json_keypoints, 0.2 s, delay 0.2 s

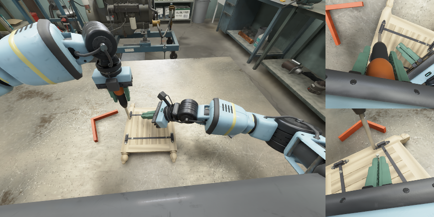R 511 50 827, 30 83 -47, 94 -34 0, 2. L 525 125 938, 0 1 -100, 6 -100 -1, 37. Base. Head -5 52. Camera 199 -6 1270, 62 -5 -79, -9 -100 0
{"right": {"points": [475.0, -49.6, 883.0, 501.1, 53.8, 826.9, 521.4, 46.4, 826.9]}, "left": {"points": [525.3, 124.2, 1057.7, 526.5, 96.6, 937.4, 523.3, 154.0, 937.9]}, "base": [0.0, 0.0, 0.000], "head": [-0.087, 0.906]}

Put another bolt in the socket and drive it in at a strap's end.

{"right": {"points": [483.1, -26.1, 862.3, 510.2, 76.9, 806.0, 528.9, 70.0, 806.0]}, "left": {"points": [525.5, 124.5, 1049.8, 525.5, 114.8, 929.8, 524.4, 134.8, 929.9]}, "base": [0.0, 0.2, 0.000]}
